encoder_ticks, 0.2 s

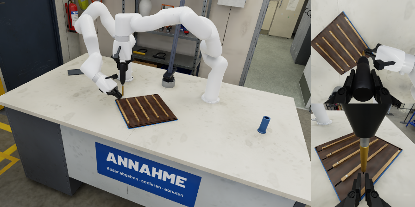R joints 98 -41 -107 148 34 34 -131, 415 -199 70, 1 85 -53, 100 0 1, 8. L joints 46 29 12 71 -7 81 65, 413 -168 270, 1 1 -100, 12 -99 -1, 35. Camera 1533 415 805, -81 -26 -52, -35 93 7
3167,1579,826,3737,2436,2434,553,8,2576,2378,2187,2861,1973,2967,2792,35

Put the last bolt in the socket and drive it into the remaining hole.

3093,1621,853,3725,2418,2512,561,9,2577,2378,2187,2860,1973,2968,2792,0
